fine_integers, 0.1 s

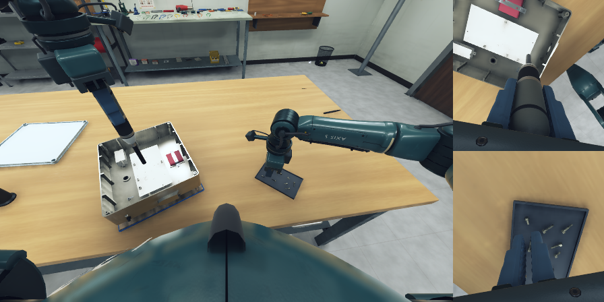R 433 -147 45, 0 0 -100, 96 -27 0, 8. L 380 224 323, 0 0 -100, -77 -64 0, 29. Base. Head 0 48. Camera 108 0 514, 67 0 -74, 0 -100 0
43315,-14744,4459,24981,19008,-3,832,38002,22362,32251,-28457,13306,4,2943,0,0,0,4,8386

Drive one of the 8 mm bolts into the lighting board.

43337,-14757,4122,25111,18859,-37,916,37959,22341,32356,-28456,13305,-2,1563,-7,12,0,8,8385
